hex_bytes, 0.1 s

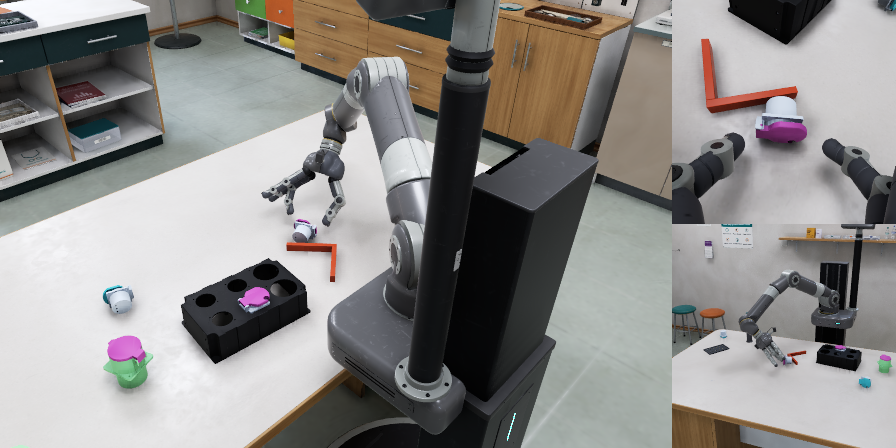R -65 857 1285, -31 73 -61, -93 -11 34, 82, tips 0 -54 176, 30 123 159, 0 52 178, -30 124 157. Base. Camera 915, 1 57 82, 100 -1 0

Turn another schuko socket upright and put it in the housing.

7F280587280080080076C800800800800800800800800800800800800800800800
